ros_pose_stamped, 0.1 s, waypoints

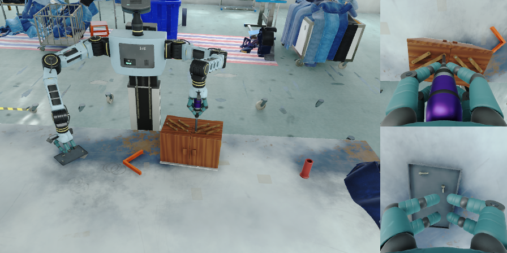R 504 -338 780, 3 -1 -100, -56 -83 -1, 10, tips 19 -13 109, 19 13 109, -19 13 109, -19 -13 109. L 524 345 1083, 0 1 -100, 0 -100 -1, 8, tips 18 12 130, 19 -12 130, -19 -6 129, -19 4 129. Base. Camera 1777 289 1832, -83 2 -56, -1 100 5
right_pose: {position: {x: 0.5042, y: -0.3380, z: 0.7797}, orientation: {x: 0.956, y: -0.294, z: 0.017, w: 0.002}}
right_gripper: {position: 0.0097}
right_thumb: {thumb_x: 0.0186, thumb_y: -0.0131, thumb_z: 0.1088}
right_index: {index_x: 0.0186, index_y: 0.0128, index_z: 0.1090}
right_middle: {middle_x: -0.0186, middle_y: 0.0128, middle_z: 0.1095}
right_ring: {ring_x: -0.0186, ring_y: -0.0126, ring_z: 0.1094}
left_pose: {position: {x: 0.5239, y: 0.3453, z: 1.0831}, orientation: {x: -1.000, y: 0.002, z: 0.002, w: 0.005}}
left_gripper: {position: 0.0080}
left_thumb: {thumb_x: 0.0185, thumb_y: 0.0120, thumb_z: 0.1295}
left_index: {index_x: 0.0186, index_y: -0.0121, index_z: 0.1299}
left_middle: {middle_x: -0.0186, middle_y: -0.0059, middle_z: 0.1287}
left_ring: {ring_x: -0.0186, ring_y: 0.0042, ring_z: 0.1288}
base: {forward: 0.0000, left: 0.0000, turn_left: 0.000}

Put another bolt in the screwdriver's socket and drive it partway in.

right_pose: {position: {x: 0.5045, y: -0.3377, z: 0.7793}, orientation: {x: 0.956, y: -0.294, z: 0.017, w: 0.003}}
right_thumb: {thumb_x: 0.0186, thumb_y: -0.0123, thumb_z: 0.1088}
right_index: {index_x: 0.0186, index_y: 0.0134, index_z: 0.1089}
right_middle: {middle_x: -0.0186, middle_y: 0.0129, middle_z: 0.1094}
right_ring: {ring_x: -0.0186, ring_y: -0.0127, ring_z: 0.1093}
left_pose: {position: {x: 0.5238, y: 0.3457, z: 1.0795}, orientation: {x: -1.000, y: 0.003, z: 0.005, w: 0.003}}
left_gripper: {position: 0.0000}
left_thumb: {thumb_x: 0.0164, thumb_y: -0.0140, thumb_z: 0.1126}
left_index: {index_x: 0.0246, index_y: 0.0279, index_z: 0.0949}
left_middle: {middle_x: -0.0176, middle_y: 0.0222, middle_z: 0.1087}
left_ring: {ring_x: -0.0166, ring_y: -0.0201, ring_z: 0.1127}
base: {forward: 0.0000, left: -0.0007, turn_left: 0.000}
